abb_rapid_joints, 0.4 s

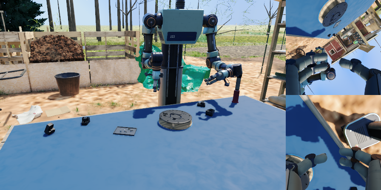R joints -12 1 123 1 -111 -156, 339 -238 878, 0 0 -100, -92 39 0, 23, tips 0 -21 129, 12 19 130, -12 19 131. L joints 0 10 96 86 -80 148, 457 71 972, 17 -96 -24, 79 -1 62, 22, tips 0 20 129, 12 -19 130, -12 -19 130. Torso joints 796. Base. Camera 1615 -536 1289, -94 15 -32, 16 99 0
T_ROB_R: MoveAbsJ [-11.7,0.8,123.1,0.9,-111.4,-156.3], vmax, fine, tool0;
T_ROB_R: g_MoveTo 22.6;
T_ROB_R: Set_thumb [0.0,-20.7,129.1];
T_ROB_R: Set_index [11.5,19.1,130.5];
T_ROB_R: Set_middle [-11.5,18.9,130.6];
T_ROB_L: MoveAbsJ [-0.4,10.4,95.7,86.3,-80.3,148.2], vmax, fine, tool0;
T_ROB_L: g_MoveTo 22.2;
T_ROB_L: Set_thumb [0.0,20.1,129.5];
T_ROB_L: Set_index [11.5,-19.1,130.3];
T_ROB_L: Set_middle [-11.5,-19.2,130.5];
Set_torso [795.8];
Set_base [0.0,0.0,0.0];

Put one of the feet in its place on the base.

T_ROB_R: MoveAbsJ [-11.6,1.3,122.8,1.5,-111.3,-156.0], vmax, fine, tool0;
T_ROB_R: g_MoveTo 22.7;
T_ROB_R: Set_thumb [0.0,-20.6,129.1];
T_ROB_R: Set_index [11.5,19.2,130.5];
T_ROB_R: Set_middle [-11.5,19.1,130.6];
T_ROB_L: MoveAbsJ [-0.3,10.1,95.6,85.9,-80.4,148.3], vmax, fine, tool0;
T_ROB_L: Set_index [11.5,-19.7,130.2];
T_ROB_L: Set_middle [-11.5,-19.8,130.4];
Set_base [8.4,-43.8,0.8];
